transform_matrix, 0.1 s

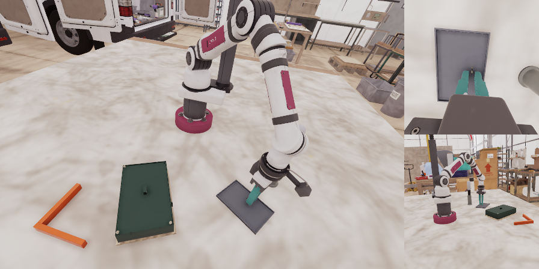R 344 276 779, -5 -6 -100, -81 58 0, 11. Camera 697 155 1258, -78 -12 -62, -23 97 10
matrix: -0.579 -0.814 -0.047 0.344 -0.811 0.581 -0.060 0.276 0.076 0.003 -0.997 0.779; gripper: 0.011

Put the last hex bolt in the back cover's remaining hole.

matrix: -0.578 -0.814 -0.047 0.346 -0.812 0.580 -0.060 0.274 0.077 0.003 -0.997 0.789
